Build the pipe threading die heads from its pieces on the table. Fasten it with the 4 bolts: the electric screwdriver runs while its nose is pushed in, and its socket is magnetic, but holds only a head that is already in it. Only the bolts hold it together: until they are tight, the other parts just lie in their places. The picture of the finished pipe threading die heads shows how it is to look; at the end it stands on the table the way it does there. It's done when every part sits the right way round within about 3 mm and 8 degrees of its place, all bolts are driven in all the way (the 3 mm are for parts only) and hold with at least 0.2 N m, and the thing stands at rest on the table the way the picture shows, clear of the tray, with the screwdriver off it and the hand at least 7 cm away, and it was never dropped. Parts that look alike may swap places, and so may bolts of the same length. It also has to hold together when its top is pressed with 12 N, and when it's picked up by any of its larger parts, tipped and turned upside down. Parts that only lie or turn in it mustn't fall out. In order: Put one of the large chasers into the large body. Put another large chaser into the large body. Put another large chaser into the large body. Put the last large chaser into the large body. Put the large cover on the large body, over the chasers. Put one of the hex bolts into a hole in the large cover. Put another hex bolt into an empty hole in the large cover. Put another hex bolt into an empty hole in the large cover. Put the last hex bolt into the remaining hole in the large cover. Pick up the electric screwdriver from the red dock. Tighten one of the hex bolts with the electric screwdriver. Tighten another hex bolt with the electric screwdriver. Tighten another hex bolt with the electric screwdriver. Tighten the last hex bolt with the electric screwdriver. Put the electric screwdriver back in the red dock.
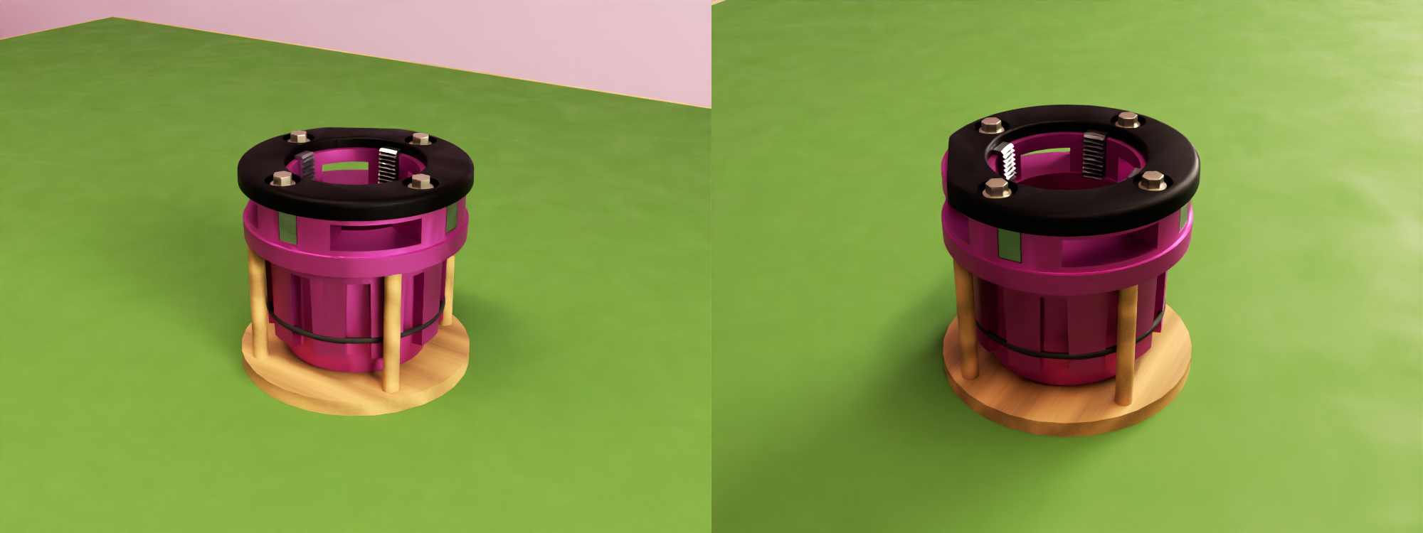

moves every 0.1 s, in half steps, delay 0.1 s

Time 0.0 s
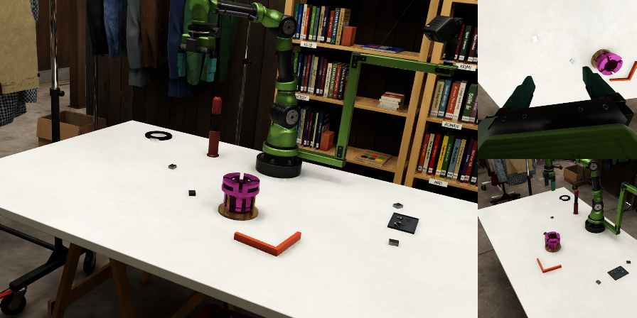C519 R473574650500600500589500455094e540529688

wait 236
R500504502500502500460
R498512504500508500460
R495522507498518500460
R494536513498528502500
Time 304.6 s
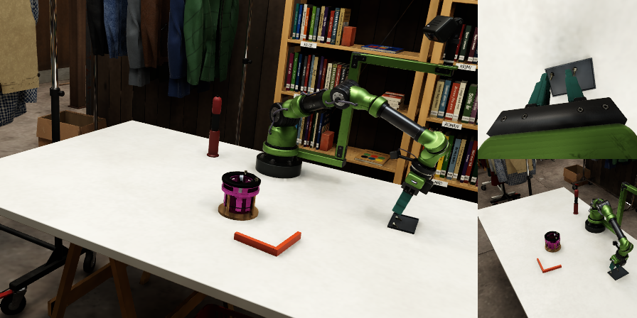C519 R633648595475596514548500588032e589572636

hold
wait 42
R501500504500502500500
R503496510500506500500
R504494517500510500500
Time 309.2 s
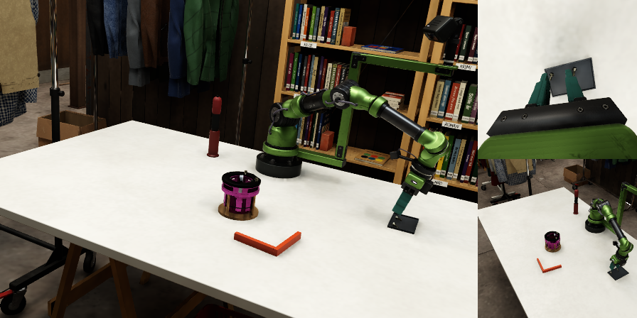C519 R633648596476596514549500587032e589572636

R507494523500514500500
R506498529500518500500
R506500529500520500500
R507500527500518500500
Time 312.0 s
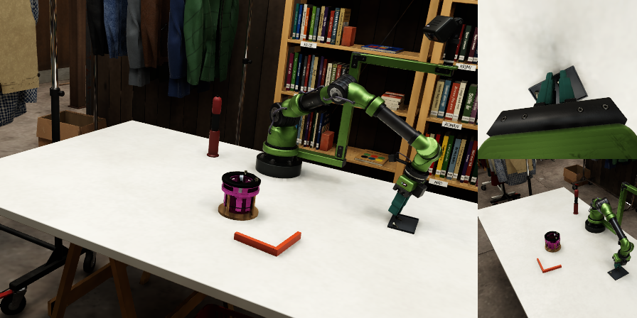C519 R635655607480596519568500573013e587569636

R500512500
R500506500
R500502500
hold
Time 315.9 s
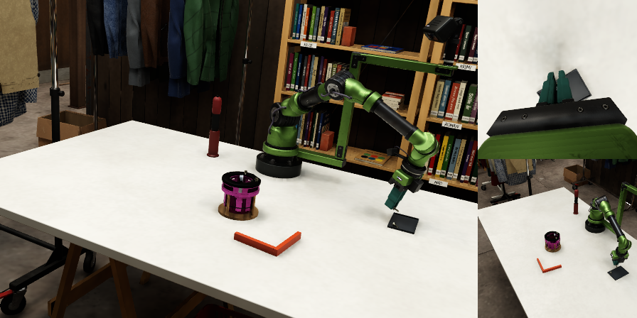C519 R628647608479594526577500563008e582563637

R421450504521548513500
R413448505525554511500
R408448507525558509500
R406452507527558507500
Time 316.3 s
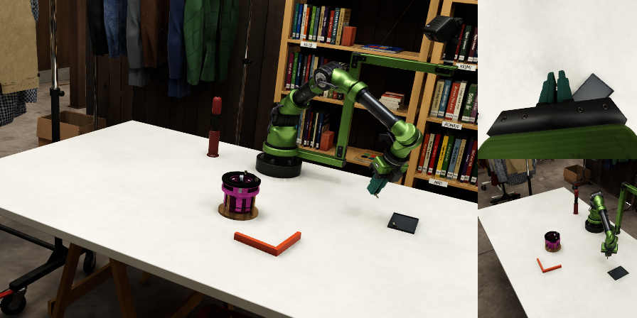C519 R613638609484588544593499536008e573559637

R407456503530560504500
R409458501528560499500
R411462501529560497500
R413464499529560496500
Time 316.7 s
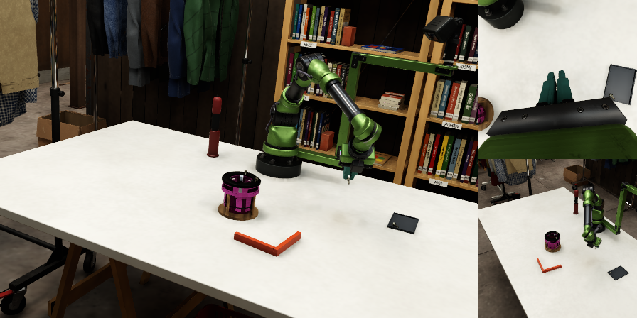C519 R591627609511575565599499485008e554553638

R413468499527560491500
R414472497526560487500
R412476495524562485500
R410480491522562483500
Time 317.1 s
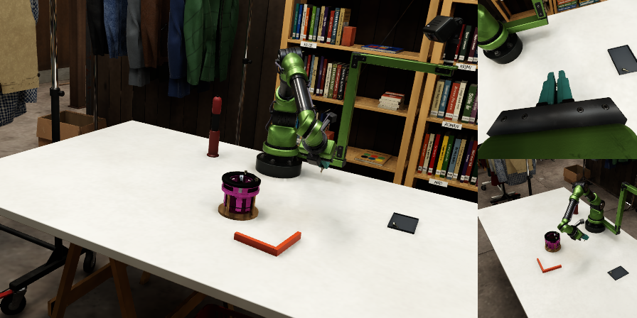C519 R574621609542561567585499447008e542551640

R409484489521560478500
R409488487517560476500
R409492485515562476500
R409494483511562475500
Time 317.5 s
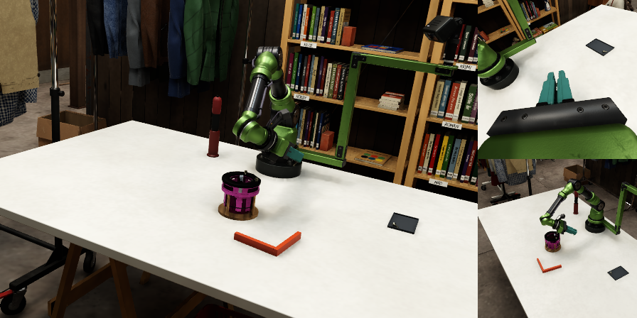C519 R554617607578543546551499414008e527552644

R408496480507560473500
R406502480505560472500
R402508480501562472500
R402514482497560471500
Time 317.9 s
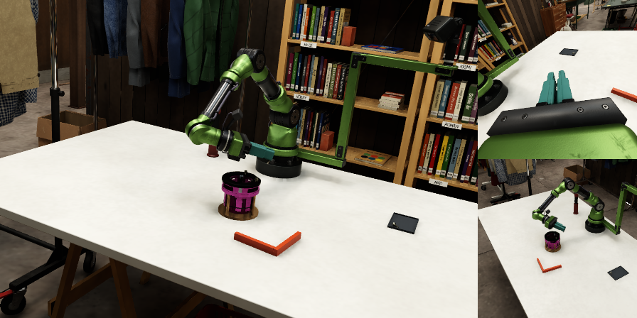C519 R533616603597522507507500400008e513556649

R405520482495556473500
R417522486495550479500
R431522491496540483500
R450520494496530487500
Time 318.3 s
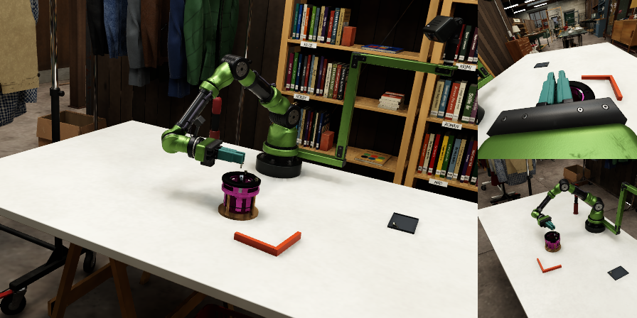C519 R513620599594503465465500406008e501563653

R467518494495520491500
R482514496499512496500
R492510497
hold
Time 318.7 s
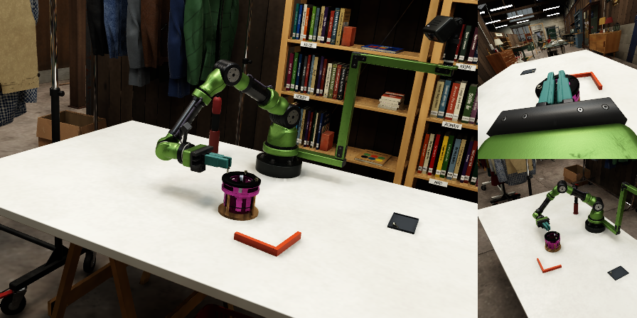C519 R505624598586495450450500413008e497567655

R500502500
hold
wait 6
R500500500498500500500
hold
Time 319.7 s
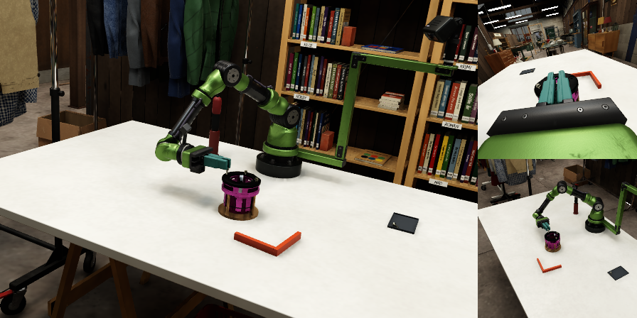C519 R504624598586495450450500414008e497568654

R500502500
R500504500
R500504500
R500504500
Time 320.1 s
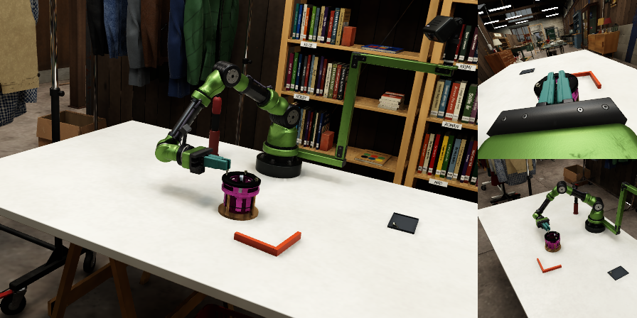C519 R504625598586495450450500414008e496568654

R500504498
hold
R500502500
hold
R500504500
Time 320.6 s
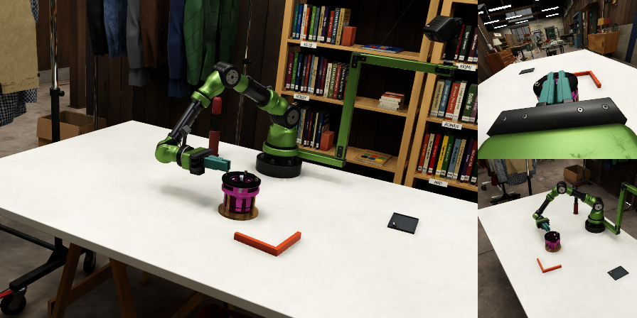C519 R504626598586495450450500414008e496569654

hold
R502504500
R502506502
R502508502
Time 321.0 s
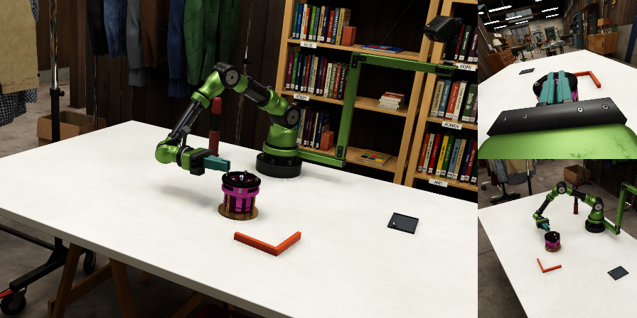C519 R504626598586494450449500414007e496569654

R502510500
R502514500
R502500502
R502500502
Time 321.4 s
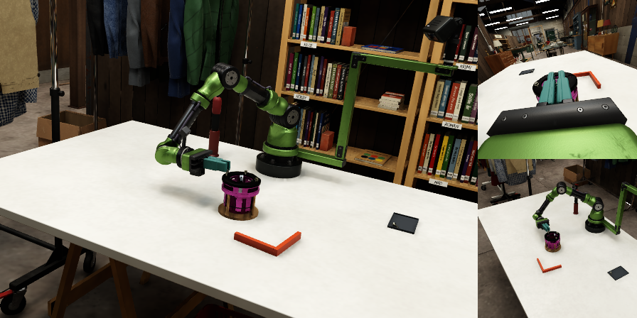C519 R504626597586493450450500414007e496570654

hold
hold
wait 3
R500496500
R500494500
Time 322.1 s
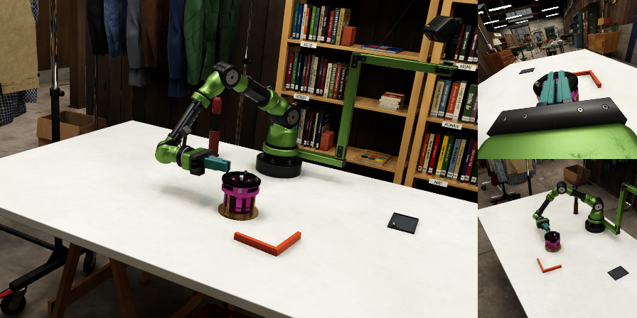C519 R504626598586495450450500414007e496569654

R500494500
hold
hold
hold
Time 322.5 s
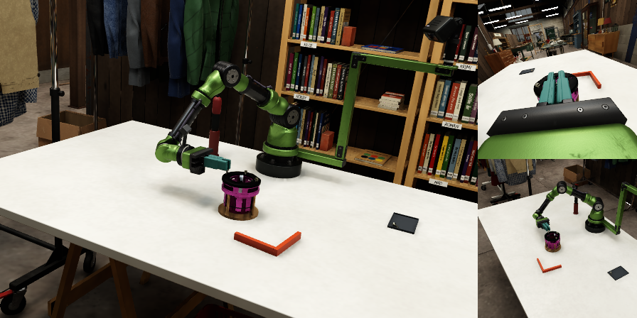C519 R504625598586495450450500414007e496568654

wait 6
R500502502
R500504502
hold
R502502500
R502502500
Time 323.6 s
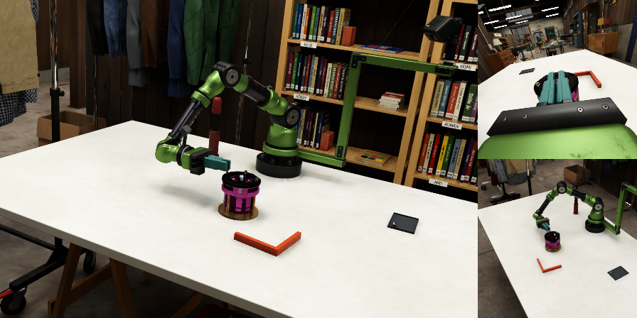C519 R504626598586495450450500414007e496569654

R500502500
hold
R500504500
hold
R500506500
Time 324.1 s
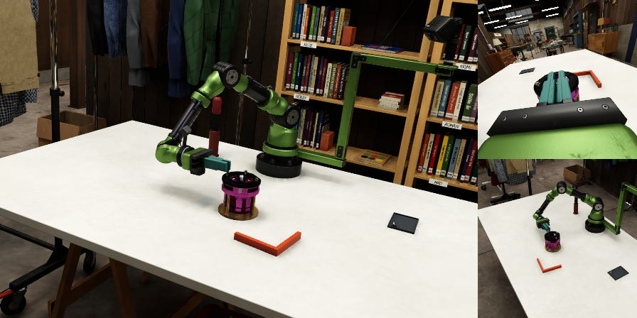C519 R505626598586495450450500414007e496569654

R500508500
R500510500502500502500
R500506500
R500504500
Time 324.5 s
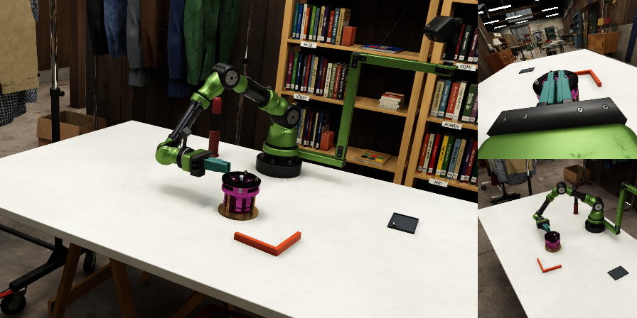C519 R505628598586495450450500414007e496570654

R500506500
hold
R500502500
hold
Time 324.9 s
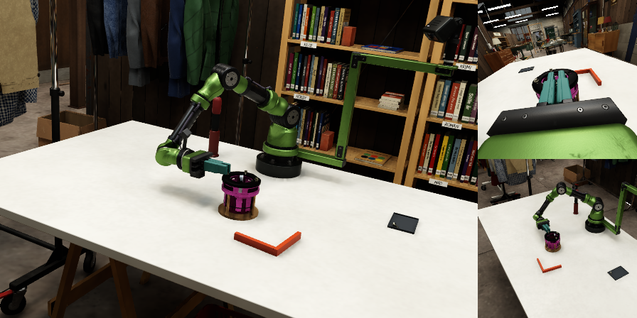C519 R505628598586495450450500414007e496570653

hold
hold
hold
R498500500500500500515
R498500500500500500511
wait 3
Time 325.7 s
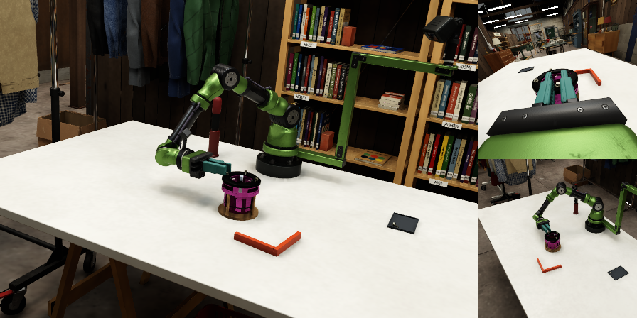C519 R504628598586495450450500414018e496570654

hold
hold
hold
hold
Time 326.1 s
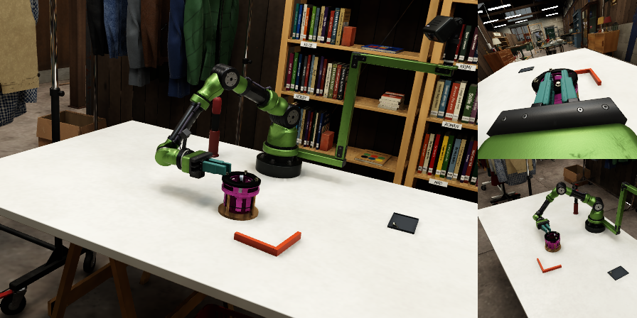C519 R504628598586495450450500414018e496570654

hold
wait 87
R500498502
R500494502
R502488502
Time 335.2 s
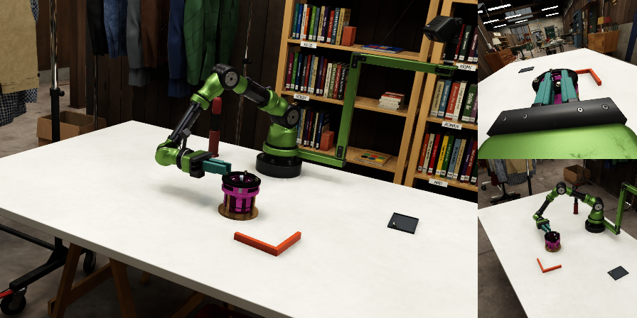C519 R504628598586495450449500414018e496570654

R504482502500498502500
R514478502501490504500
R528474501505482507514
R546472504506474513500
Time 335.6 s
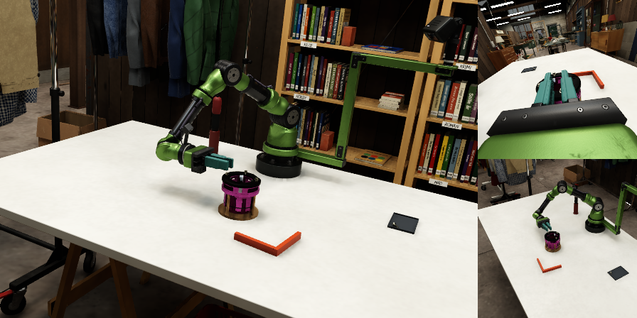C519 R507624598589498454454500411018e497567654

R564472506506466517500
R584476506507456523500
R596482508506448529500
R602486509502442531500
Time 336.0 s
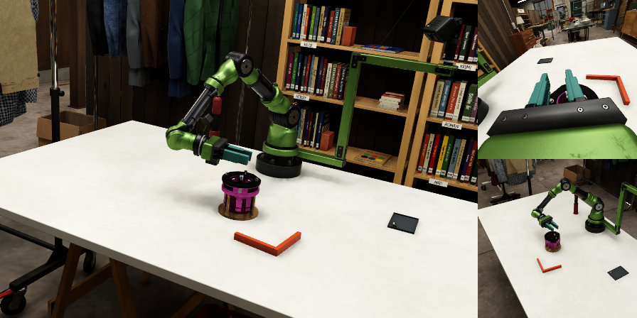C519 R525618600598517486486500401032e509558651

R602490509500440530500
R602494507496440532500
R602498507494440532500
R598500506490440531500
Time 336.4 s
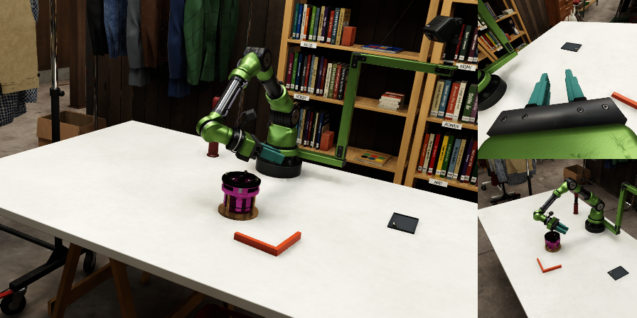C519 R547617601587540529531500405032e523553646

R596502504486440529500
R595506502483442526500
R593512499479442526500
R593518499475440523500
